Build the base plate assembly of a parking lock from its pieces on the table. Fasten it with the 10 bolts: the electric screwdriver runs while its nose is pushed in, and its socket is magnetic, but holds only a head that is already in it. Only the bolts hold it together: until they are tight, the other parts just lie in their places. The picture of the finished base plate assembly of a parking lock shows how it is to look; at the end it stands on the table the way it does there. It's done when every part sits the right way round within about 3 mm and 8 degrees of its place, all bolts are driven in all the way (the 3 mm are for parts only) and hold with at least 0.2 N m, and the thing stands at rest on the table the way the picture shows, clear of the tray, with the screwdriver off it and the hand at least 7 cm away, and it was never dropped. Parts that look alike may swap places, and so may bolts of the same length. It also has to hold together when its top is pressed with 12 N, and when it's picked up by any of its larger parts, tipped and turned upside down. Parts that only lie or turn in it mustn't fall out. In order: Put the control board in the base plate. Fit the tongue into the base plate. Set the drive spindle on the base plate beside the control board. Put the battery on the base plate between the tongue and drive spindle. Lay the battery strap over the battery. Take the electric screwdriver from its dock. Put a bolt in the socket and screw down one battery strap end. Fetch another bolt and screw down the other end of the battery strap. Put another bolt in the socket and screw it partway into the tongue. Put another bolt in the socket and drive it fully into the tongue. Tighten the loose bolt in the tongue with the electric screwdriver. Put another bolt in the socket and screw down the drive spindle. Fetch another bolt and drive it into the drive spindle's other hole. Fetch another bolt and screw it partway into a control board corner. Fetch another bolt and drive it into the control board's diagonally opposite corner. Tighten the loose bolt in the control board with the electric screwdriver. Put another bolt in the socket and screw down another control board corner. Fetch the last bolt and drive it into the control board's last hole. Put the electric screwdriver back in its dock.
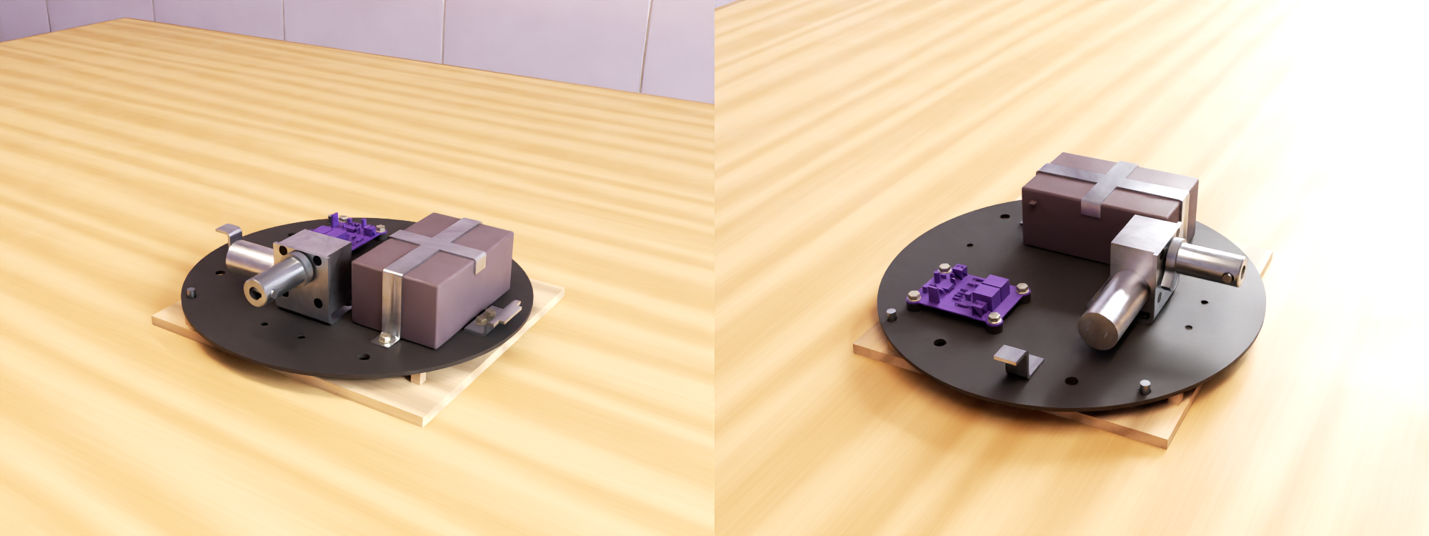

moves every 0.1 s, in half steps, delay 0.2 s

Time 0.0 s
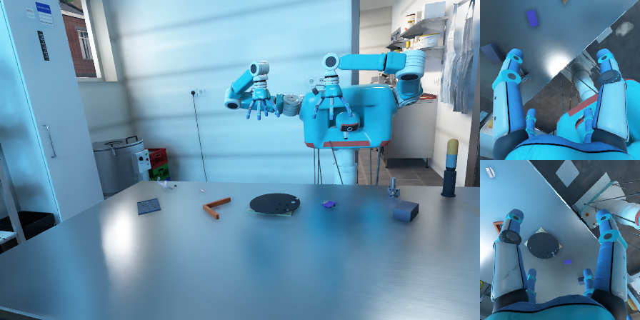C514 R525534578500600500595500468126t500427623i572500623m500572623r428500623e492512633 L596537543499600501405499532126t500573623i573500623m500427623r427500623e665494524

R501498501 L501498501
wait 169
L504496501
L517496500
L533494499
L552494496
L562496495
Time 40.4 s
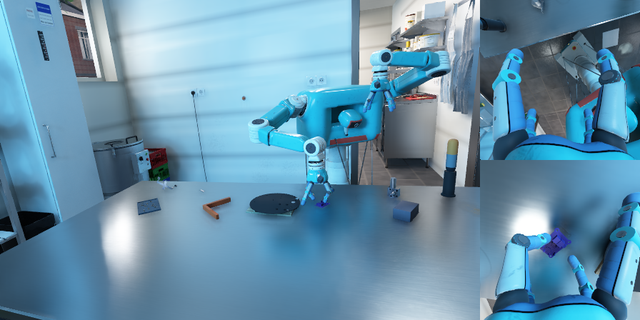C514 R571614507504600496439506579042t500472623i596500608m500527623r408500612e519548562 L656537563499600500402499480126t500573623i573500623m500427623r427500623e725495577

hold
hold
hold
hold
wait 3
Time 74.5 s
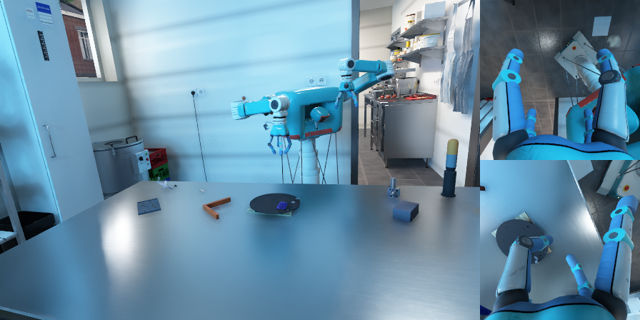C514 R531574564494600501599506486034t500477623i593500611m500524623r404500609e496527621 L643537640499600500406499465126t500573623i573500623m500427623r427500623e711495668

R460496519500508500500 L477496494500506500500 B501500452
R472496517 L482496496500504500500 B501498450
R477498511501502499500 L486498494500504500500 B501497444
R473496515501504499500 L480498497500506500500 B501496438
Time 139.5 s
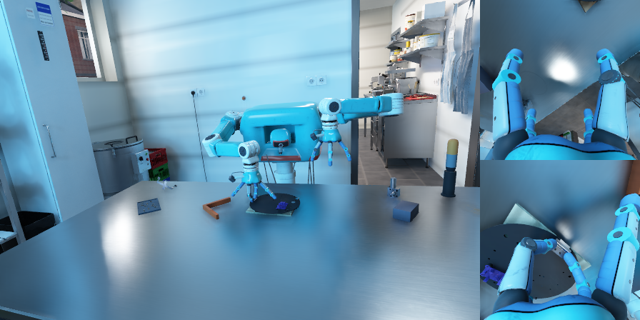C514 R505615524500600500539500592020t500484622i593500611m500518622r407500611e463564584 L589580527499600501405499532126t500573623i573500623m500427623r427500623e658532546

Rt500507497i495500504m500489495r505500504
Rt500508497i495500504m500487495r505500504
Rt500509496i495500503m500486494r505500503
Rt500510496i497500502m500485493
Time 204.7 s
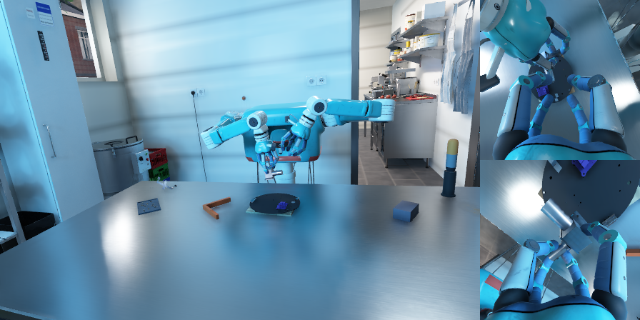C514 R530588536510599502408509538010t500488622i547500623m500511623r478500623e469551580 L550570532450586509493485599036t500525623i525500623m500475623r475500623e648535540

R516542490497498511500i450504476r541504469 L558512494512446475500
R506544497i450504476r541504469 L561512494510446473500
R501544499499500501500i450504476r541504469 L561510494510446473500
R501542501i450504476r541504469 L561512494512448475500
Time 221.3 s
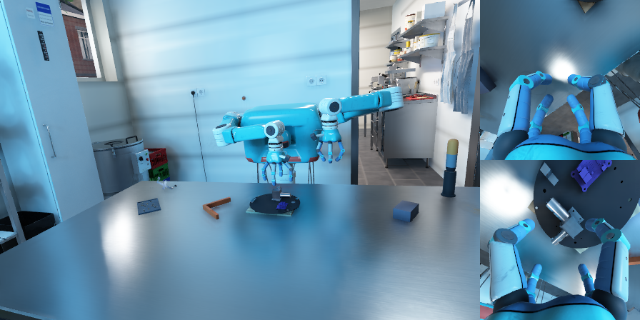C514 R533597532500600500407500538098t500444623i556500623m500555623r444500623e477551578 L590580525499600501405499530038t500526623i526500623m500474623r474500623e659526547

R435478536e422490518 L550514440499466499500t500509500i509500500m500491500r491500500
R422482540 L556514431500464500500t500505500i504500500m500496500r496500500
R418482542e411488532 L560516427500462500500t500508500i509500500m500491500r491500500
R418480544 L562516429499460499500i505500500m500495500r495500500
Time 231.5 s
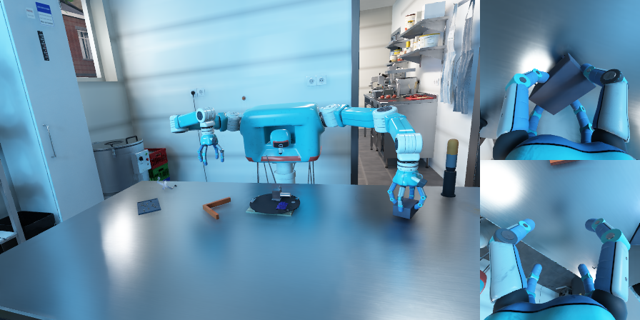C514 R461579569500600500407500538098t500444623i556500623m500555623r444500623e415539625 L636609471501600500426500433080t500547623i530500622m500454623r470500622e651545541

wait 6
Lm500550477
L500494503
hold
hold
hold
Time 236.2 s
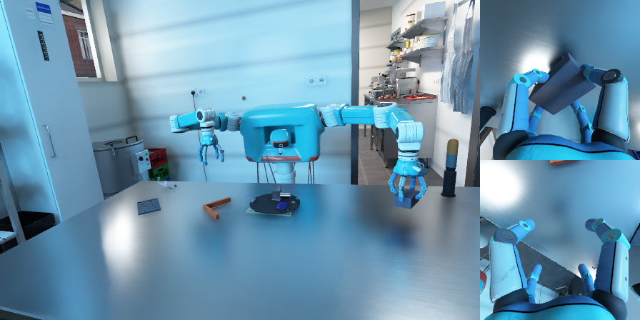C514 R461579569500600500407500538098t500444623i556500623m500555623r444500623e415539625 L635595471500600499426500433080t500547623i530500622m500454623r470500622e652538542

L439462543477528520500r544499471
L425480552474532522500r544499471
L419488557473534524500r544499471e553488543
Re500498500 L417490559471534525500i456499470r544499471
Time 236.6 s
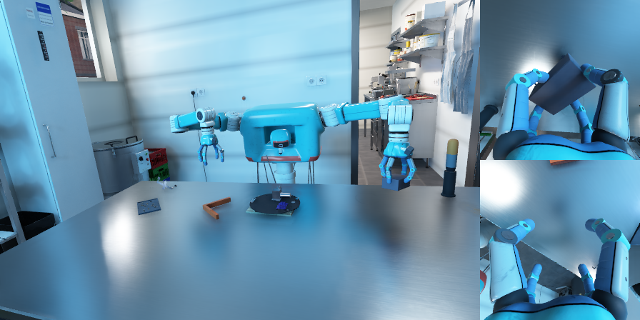C514 R461579569500600500407500538098t500444623i556500623m500555623r444500623e415539625 L625587478489599487417483447080t500547623i530500622m500454623r470500622e665533550

L417490559473534527500i456499470r544499471
R501492501499500501500 L419486557473536527500i456499470r544499471
R500498503 L422490557473536524500i456499470r544499471
L422488554473534524500i456499470r544499471
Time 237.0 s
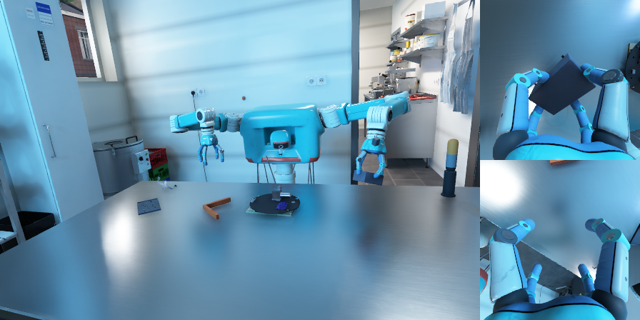C514 R461579569500600500407500538098t500444623i556500623m500555623r444500623e415538625 L606586489466590473412459476080t500547623i530500622m500454623r470500622e673532558

L422486557471536525500i456499470r544499471
L422486557471536525500i456499470r544499471
L422488554473534524500i456499470r544499471
R503496500497500494500 L419488554473534524500i456499470r544499471e494512491
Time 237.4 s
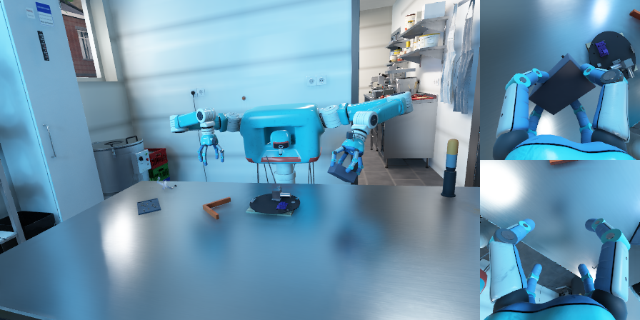C514 R461579569500600500407500538098t500444623i556500623m500555623r444500623e415538625 L585583503440573467421441514080t500547623i530500622m500454623r470500622e677534561

R510494496496502482500 L419490554473534524500i456499470r544499471
R517492495492502466500t500499500i501500500m500501500r499500500 L417488556471536525500i456499470r544499471
R523492492488504453500 L417488556471536525500i456499470r544499471
R526492492486506443500t500499500m500502500 L419488554473534524500i456499470r544499471
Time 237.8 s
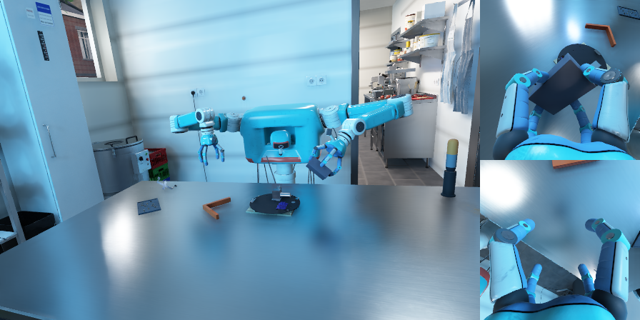C514 R463579568513599497409514538098t500444623i556500623m500556623r444500623e414540628 L566581514420553472440434546080t500547623i530500622m500454623r470500622e675538558

R526490489485506439500t500499500i501500500r499500500 L419490551473534524500i456499470r544499471
R527490488484504440500t500499500i501500500 L417490550471536525500i456499470r544499471
R528494486485504442500m500501500r499500500 L419490549471534525500i456499470r544499471e447518460
R528496489486506440500t500499500i502500500m500501500r498500500 L419490549473534524500i456499470r544499471
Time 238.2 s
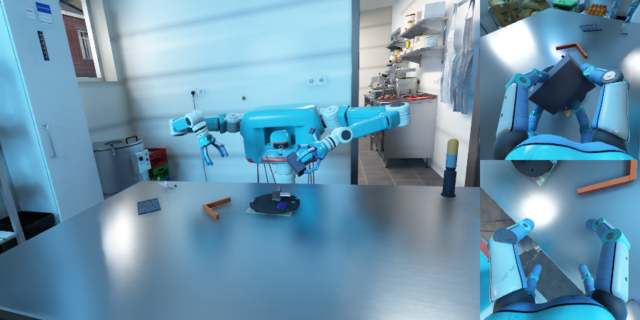C514 R470577565554583485425555538101t500443623i557500623m500557623r443500623e411547638 L548579526406533487468439572080t500547623i530500622m500454623r470500622e667547550

R530496490485506439500t500499500 L417490553471534522500i456499470r544499471e421478454
R530496490485504439500t500499500m500502500 L417490553471534522500i456499470r544499471e416488457
R531494489485504442500t500499500 L419488551473534524500i456499470r544499471
R533494488485506442500t500499500i501500500r499500500 L420488550474534522500i456499470r544499471
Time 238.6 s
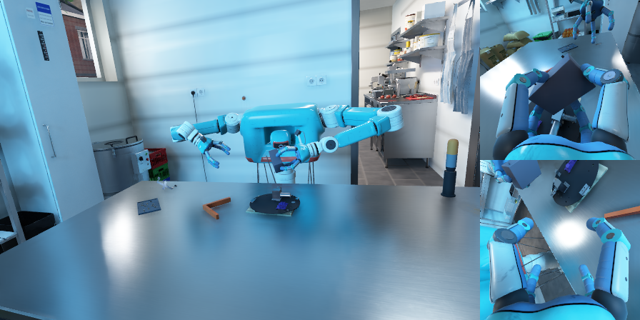C514 R477576562584549476460586532103t500442623i558500623m500558623r442500623e410560644 L529577537401515507499454589080t500547623i530500622m500454623r470500622e650545540

R537492486485506442500t500499500 L427486546476530521500i456499470r544499471
R543496486488504450500 L442492538480524517500i456499470r544499471
R553498482492502469500 L460494525486518514500i456499470r544499471
R555496482496502484500 L476492515491510508500i456499471r544499472
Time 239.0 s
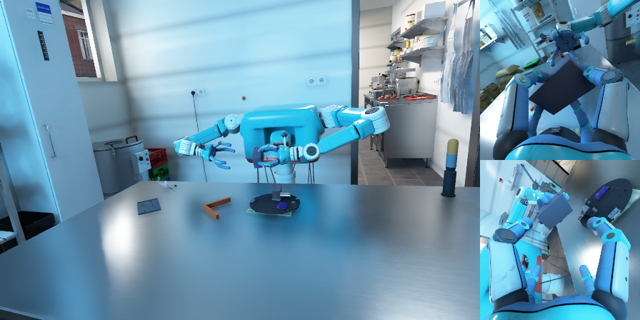C514 R485574559595508469500597524105t500441623i559500623m500559623r441500623e416581645 L513575547404503528526472592080t500547623i530500622m500454623r470500622e632546535

R545496486 L490494510i456499471r544499472
R530496493 L499494504i456499471r544499472
R514498497500500500500 L501496501500500500500i456499471r544499472
R504498501 Li456499471r544499472
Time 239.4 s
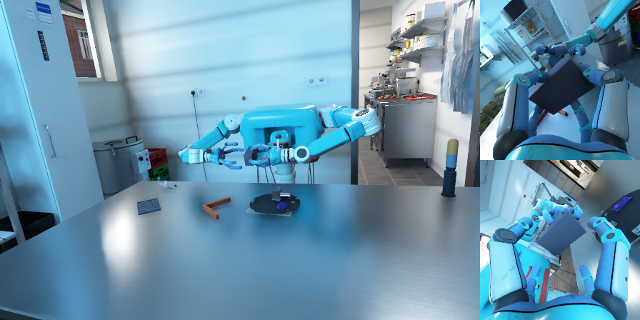C514 R493574556595501468507597522105t500441623i559500623m500559623r441500623e420586640 L510575549405500532531477592080t500547623i530500622m500454623r470500622e628546534

Li456499471r544499472
Li456499471r544499472
Li456499471r544499472
Li456499471r544499472
Li456499471r544498472
Li456498471r544498472
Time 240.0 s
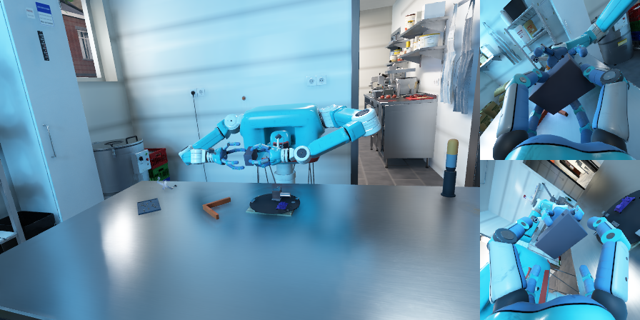C514 R494574555595501468507597522105t500441623i559500623m500559623r441500623e420586639 L510575549405500532531477592080t500547623i530500622m500454623r470500622e628546534

Li456498471r544498472
Li456498471m501550477r544498472
Li456498471m501550477r544498472
R503496500 Li456498471m501550477r544498472
R516496496499502499500 Li456498471m501550477r544498472
R526498492500502497500 Li456498471m501550477r544498472
R531498492500502497500 Li456498471m501550477r544498472
R530496493 Li456498471m501550477r544498472
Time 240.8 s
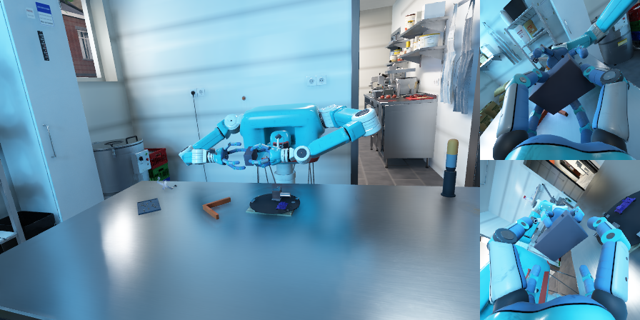C514 R497574554595500467508597522105t500441623i559500623m500559623r441500623e421587638 L510575549405500532531477592080t500547623i530500622m500454623r470500622e628546534

R527496496 Li456498471m501550477r544498472
R523496495 Li456498471m501550477r544498472
Li456498471m501550477r544498472
R503496500 Li456498471m501550477r544498472
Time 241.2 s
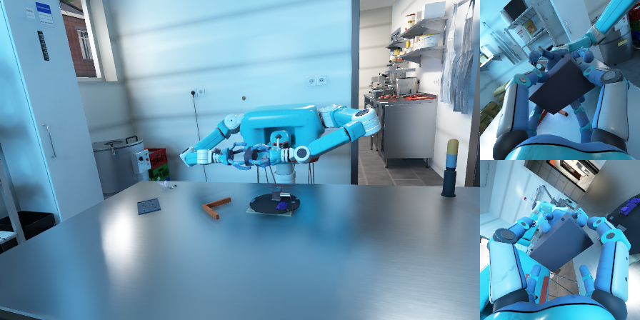C514 R503574552594499467509597522105t500441623i559500623m500559623r441500623e423588635 L510575549405500532531477592080t500547623i530500622m500454623r470500622e628546534

Li456498471m501550477r544498472
Li456498471m501550477r543498472
R501496501 Li456498471m501550477r543498472
Li456498471m501550477r543498472
Li456498471m501550477r544498472
Li456498471m501550477r543498472
Li456498471m501550477r543498472
Li456498471m501550477r543498472
Li456498471m501550477r543498472
R504494501 Li456498471m501550477r543498472
R507494501t500505500i496500500m500495500r504500500 Li456498471m501550477r543498472
Li456498471m501550477r543498472
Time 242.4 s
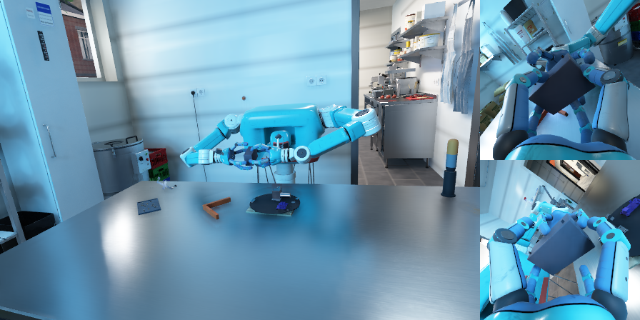C514 R504574552594499467509597522105t500441623i559500623m500559623r441500623e423588634 L510575549405501532531477592080t500547623i530500622m500454623r470500622e628546534

Rt500505500i496500500m500495500r504500500 Li456498471m501550477r543498472
Ri496500500m500495500r504500500 Li456498471m501550477r543498472
Ri496500500m500495500r504500500 Li456498471m501550477r543498472
Rt500501500i496500500m500495500r504500500 Li456498471m501550477r543498472
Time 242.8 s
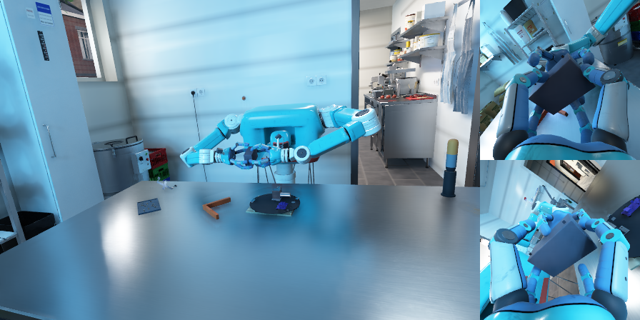C514 R504574552594499467509597522093t500446623i554500623m500553623r446500623e423588634 L510575549405500532531477592080t500547623i530500622m500454623r470500622e628546534

Rt500502500i496500500m500495500r504500500 Li456498471m501550477r543498472
Rt500503500i496500500m500495500r504500500 Li456498471m501550477r543498472
Rt500504500i496500500m500495500r505500500 Li456498471m501550477r543498472
Rt500504500i496500500m500495500r505500500 Lt500463487i456498471m501550477r543498472
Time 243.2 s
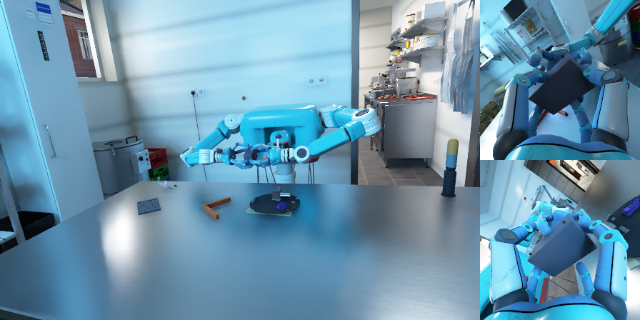C514 R504574552594499467509597522087t500448623i551500623m500548623r450500623e423588634 L510575549405500532531477592080t500547623i530500622m500454623r470500622e628546534

Rt500503500i501500500m500495500r505500500 Li456498471m501550477r543497472
Rt500503500i501500500m500495500r499500500 Li456498471m501550477r543497472
Rt500503500m500495500r499500500 Li456497471m501550476r543497472
Rt500504500m500495500 Li456497471m501550476r543497472
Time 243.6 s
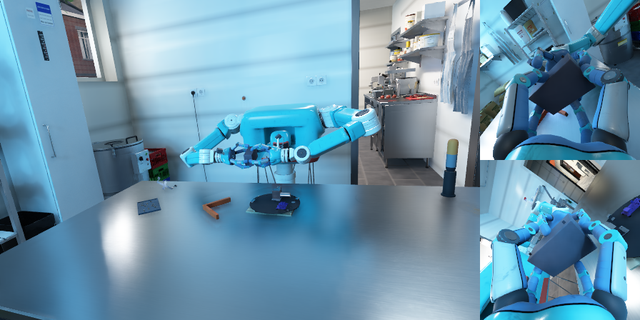C514 R504574552594499467509597522076t500452623i551500623m500542623r452500623e423588634 L510575549405501532531477592080t500547622i530500622m500454623r470500622e628546534

Rt500504500m500495500 Li456497471m501550476r543497472
Rt500505500m500495500 Li456497471m501550476r543497472
Rt500505500m500495500 Li456497471m501550476r543497472
Rt500505500m500495500 Li456497471m501550476r543497472
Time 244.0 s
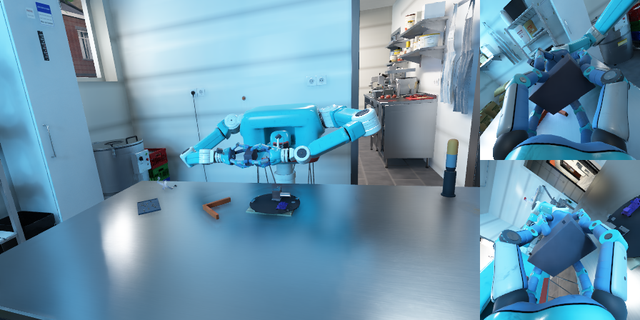C514 R504574552594499467509597522067t500457623i551500623m500537623r451500623e423588634 L510575549405500532531477592080t500547622i530500622m500454623r470500622e628546534

Rt500505500m500495500 Li456497471m501550476r543497472
Rt500505500m500495500 Li456497471m501550476r543497472
Rt500505500m500495500 Li456497471m501550476r543497472
Rt500505500m500501500 Li456497471m501550476r543497472
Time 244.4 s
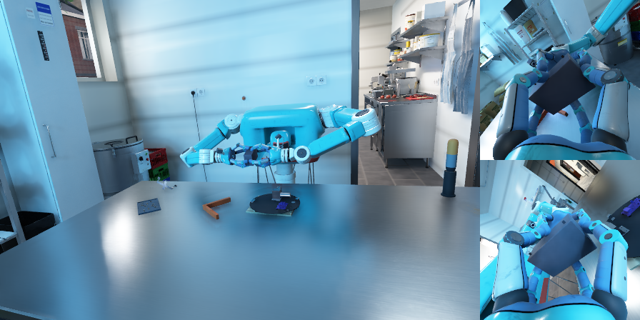C514 R504574552594499467509597522056t500463623i551500623m500533623r451500623e423588634 L510575549405500532531477592080t500547622i530500622m500454623r470500622e628546534

Rt500505500m500501500 Li456497471m501550476r543497472
Rt500505500 Li456497471m501550476r543497472
Rt500504499i494500500m500492498r506500500 Li456497471m501550476r543497472
Rt500517494i471500496m500472489r528500495 Li456497471m501550476r543497472
Rt500529485i453500484m500457474r546500483 Li456497471m501550476r543497472
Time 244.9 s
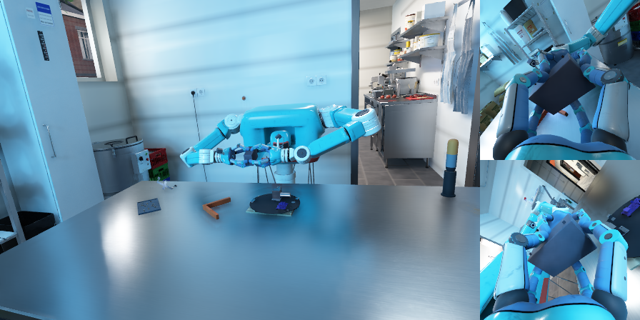C514 R504574552594499467509597522051t500468624i550500623m500533623r451500623e423588634 L510575549405501532531477592080t500547622i530500622m500454623r470500622e628546534

Rt500534480i447500477m500453467r552500476 Li456497471m501550476r543497472
Rr551500477 L501496501i456497471m501550476r543497472
Ri449500478 Li456497471m501550476r543497472
Rt500532481 Li456497471m501550476r543497472
Li456497471m501550476r543497472
Li456497471m501550476r543497472
Li456497471m501550476r543497472
Ri449501478 Li456497471m501550476r543497472
Ri449501478r551501477 Lt500463488i456497471m501550476r543497473
Rt500532482i449501478r551501477 Lt500468491i460498477m501545482r539498478
Ri449501478r551501477 Lt500486498i481499494m501521497r518499494
Ri449501478r550501477 Lt500501500i500500501m500500501r500500501
Ri449501478r551501477 Lt500502500i501500500m500498500r499500500
Ri449501478r551501477 Lt500503500i502500500m500497500r498500500
Ri449501478r551501477 Lt500503500i503500499m500497499r497500499
Ri449501478r551501477 Lt500509500i518500499m500491499r483500499
Ri449501478r551501477 Lt500511501i524500500m500488500r471500499
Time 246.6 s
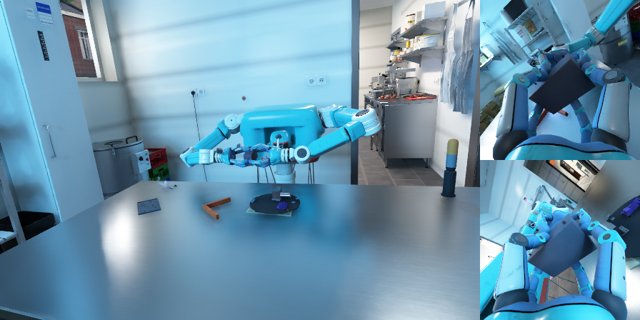C514 R504574552594499467509597522047t500470622i547500623m500531623r454500623e423588634 L510575549405500532531477592087t500551622i533500623m500450623r466500623e628546534

Ri449501478r550501477 Lt500506500m500493500r478500500
Ri449502478r550502477 Lt500499500m500499500r489500500
Ri449502478r550502477
Ri449502478r550502477
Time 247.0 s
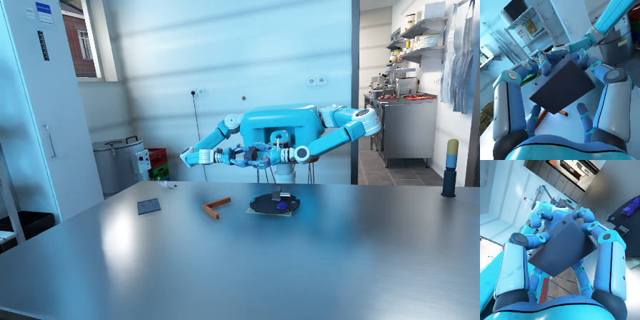C514 R504574552594499467509597522047t500470622i547500623m500531623r454500623e423588634 L510575549405500532531477592106t500560623i554500623m500441623r443500623e628546534

Ri449502478r550502477
Ri449502478r550502477
Ri449502478r550502477
Ri449502478r550502477
Ri449502478r550502477
Ri449502478r550502477
Ri449502478r550502477
Ri449502478m500454468r550502477
Ri449503478r550503477
Ri449503478r550503477
Ri449503478r550503477
Ri449503478r550503477
Ri449503478r550503477
Ri449503478r550503477
Ri449503478r550503477
Ri449503478r550503477
Ri449503478r550503477
Ri449503478r550503477
Ri449503478r550503477
Ri449503478r550503477
Ri449503478r550503477
Ri449504478r550503477
Rt500531483i449504478r550504477
Ri449504478r550504477
Ri449504478r550504477
Ri449504478r550504477
Ri449504478r550504477
Ri449504478r550504477
Ri449504478r550504477
Ri449504477m500454467r550504477
Ri449504477r550504477
Ri449504477r550504477
Ri449504478r550504477
Ri449504478r550504477
Ri449504478r550504477
Ri449504478r550504477
Ri449504477r550504477
Ri449504477r550504477
Ri449504478r550504477
Ri449504478r550504477
Ri449504478r550504477 L501496501
Ri449504478r550504477 L513496499
Rt500530484i449504478r550504477 L527494493
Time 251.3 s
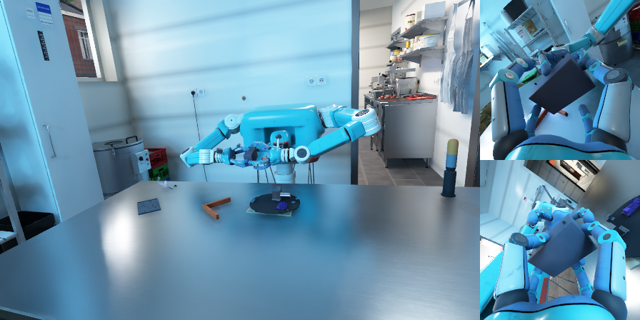C514 R504574552594499467509597522047t500470622i547500623m500531623r454500623e423588634 L510575549405500532531477592101t500557623i557500623m500443623r443500623e628546534

Ri449504478r550504477 L544494488
Ri449505478r550504477 L557496484
Ri449505478r550504477 L554496486
Ri449505478r550504477 L538494490
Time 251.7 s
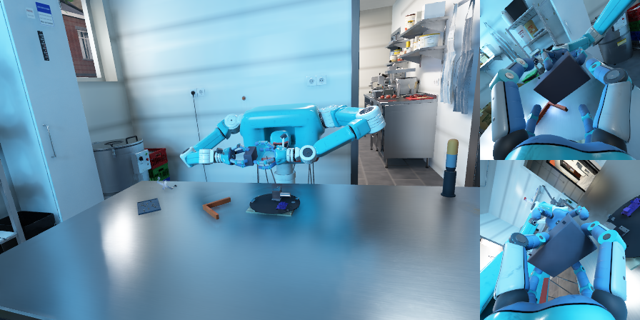C514 R504574552594499467509597522047t500470622i547500623m500531623r454500623e423588634 L519575546405500532531477592101t500557623i557500623m500443623r443500623e635543535

Ri449505478r550505477 L520494495
Ri449505478r550505477 L508496500
Ri449505478r550505477
Ri449505477m500453466r550505477
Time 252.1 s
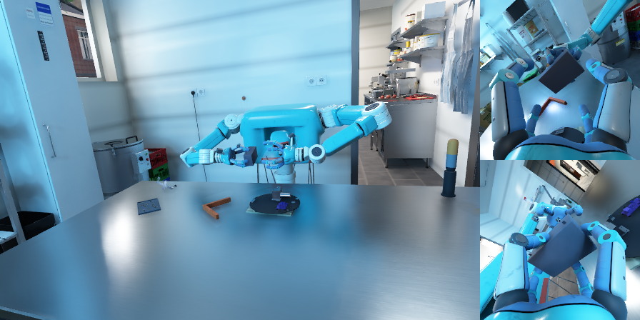C514 R504574552594499467509597522047t500470622i547500623m500531623r454500623e423588634 L524574545405500532531477592101t500557623i557500623m500443623r443500623e639541536

Ri449505477r550505477
Ri449505477r550505477
Ri449505478m500454467r550505477
Ri449505478r550505477
Ri449505477r550505477
Ri449505477m500453466r550505477
Ri449505477r550505477
Ri449505478r550505477
Ri450505478m500454467r550505477
Ri449505478r550505477
Ri449505478r550505477
Ri449505477m500453466r550505476
Ri450505477r550505476
Ri450505478r550505477
Rt500529485i450505478m500454467r550505477
Ri450505478r550505477
Ri450505478r550505477
Ri450505478m500453466r550505477
Ri450505478r550505477
Ri450506478r550505477
Ri450506478m500454467r550505477
Ri450506478r550505477
Ri450506478r550506477
Ri450506477m500453466r550506477
Ri450506477r550506477
Ri450506477m500454467r550506477
Ri450506477r550506476
Ri450506478r550506477
Ri450506478r550506477
Ri450506478r550506477
Ri450506478r550506477
Ri450506478r550506477
Ri450506478r550506477
Ri450506478r550506477
Ri450506478r550506477
Rt500529486i450506478r550506477
Ri450506478r550506477
Ri450506478r550506477
Ri450506477m500453466r550506476
Ri450506478r550506477
Ri450506478r550506477
Ri450506477m500454467r550506476
Ri450506477r550506476
Ri450506478r550506477
Ri450506478r550506477
Ri450506478r550506477
Rt500528486i450506478r550506477
Ri450506478r550506477
Ri450506478r550506477
Ri450507478r550506477
Ri450507478r550506477
Ri450507478r550506477
R501496499501500504500i450507477r550506476 L501496501501498496500
R506500489505498517500i450507477r550506476 L508496500504490484500
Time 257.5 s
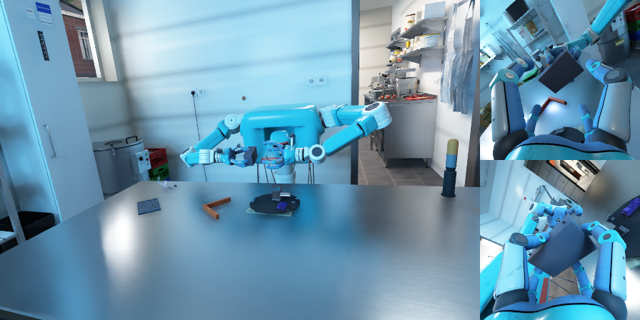C514 R504574552594499467508597522047t500470622i547500623m500530623r454500623e423588634 L524574545405501532531476592101t500557623i557500623m500443623r443500623e639541536

R509504480507496530500i450507477r550507476 L516496499510482473500
R513506473509496541500i450507477r550507476e485410448 L523498497515474461500
R513508468511496548500i450507477r550507476 L527498496517470452500
R513506465511496551500i450507477r550507476 L528496497517468449500
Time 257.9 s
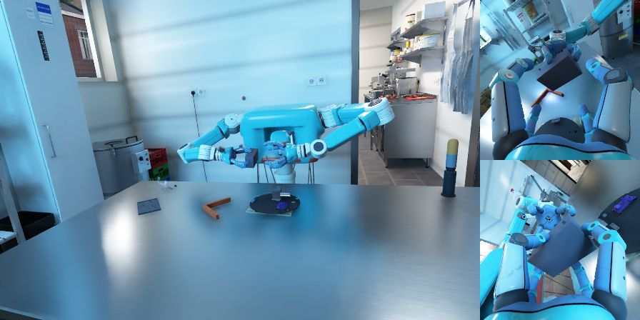C514 R506577547592525470483595528047t500470622i547500623m500530623r454500623e420575626 L528575543404522518509463593101t500557623i557500623m500443623r443500623e644534539

R513510465512496552500i450507477r550507476 L527498496517466449500
R512508463512496552500i450507477r550507476 L528498495517466449500
R512508463511496551500i450507477r550507476 L527498493517468449500
R513508465512494550500i450507477r550507476 L524498493516468448500
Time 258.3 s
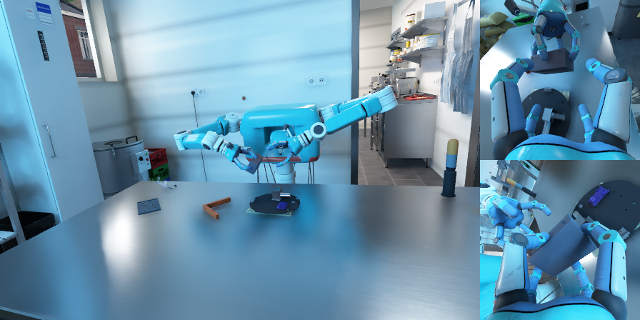C514 R509581538576561477448578535047t500470623i547500623m500530623r454500623e424556610 L535577542417555500470455584101t500557623i557500623m500443623r443500623e647522543

R513510465514494551500i450507477r550507476 L524500493518466446500
R515510463512496552500i450507477r550507476 L526500492519466448500
R516508465511496551500i450507477r550507476 L524500493517466449500
R517510466511496551500i450507477m500453466r550507476 L524500493517466449500e439460506
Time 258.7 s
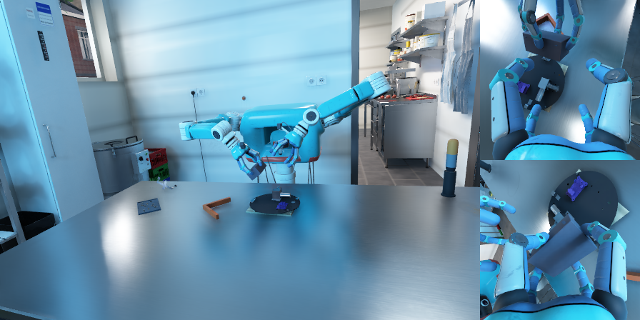C514 R511584531551585486424553538047t500470623i547500623m500530623r454500623e437542595 L540578540441581493438461568101t500557623i557500623m500443623r443500623e639508545

R517514466511496551500i450507477r550507476 L524500493517468449500
R517518466511494551500i450507477m500454467r550507476 L523500492517468449500
R514526469511494545500i450507477m500454468r550507476 L523502492517468452500
R510536479507498533500i450507477r550507476 L517500495513476462500
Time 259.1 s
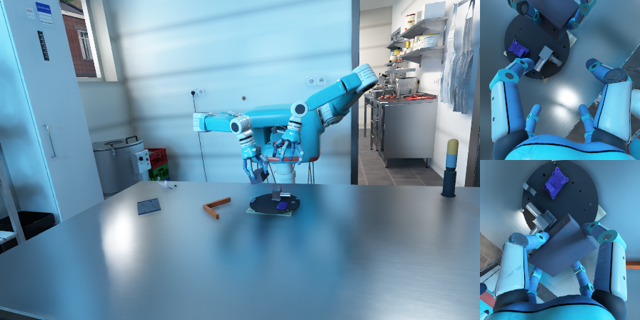C514 R514589524516599495409516538047t500470623i547500623m500530623r454500623e460534583 L546579538478597495412482545101t500557623i557500623m500443623r443500623e625502546

R507544490503498520500i450507478m500454467r550507477 L513500499507484473500
R504550499i450507477r550507476 L506498500503492486500
R503548500i450507477r550507476
R501540501500500500500i450507478r550507477
